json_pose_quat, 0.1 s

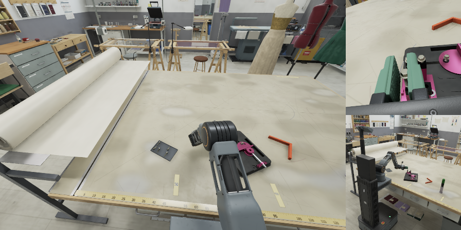R 645 -73 882, 50 -86 -4, -86 -50 5, 13. Base. Camera 25 174 1502, 76 7 -64, 9 -100 0
{"arm": {"position": [0.645, -0.073, 0.882], "rotation": [0.360, 0.632, -0.344, 0.594], "gripper": 0.013}, "base": [0.000, 0.000, 0.000]}

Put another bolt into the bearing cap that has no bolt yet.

{"arm": {"position": [0.643, -0.074, 0.880], "rotation": [0.360, 0.634, -0.344, 0.592], "gripper": 0.007}}
